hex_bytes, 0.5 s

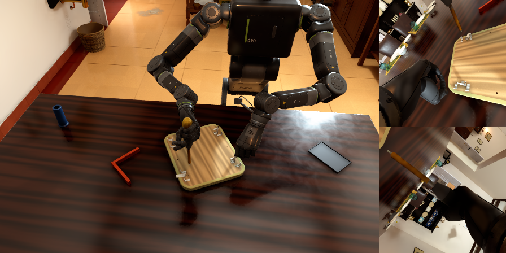R -49 695 649, -59 8 -81, 81 6 -58, 0, tips 15 55 118, 23 47 125, 5 38 119, -10 39 73, -22 37 70. L 195 844 740, 0 100 0, 59 0 81, 0, tips 18 -41 106, 20 -51 108, 7 -44 68, -10 -42 60, -21 -40 54. Base. Camera 943, -1 68 73, 100 1 0

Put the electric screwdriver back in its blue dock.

7FA8057F6800800800FFF8008008008008008008008008008008008008008008007F88097FC800800800FFF80080080080080080080080080080080080080080080073C597801
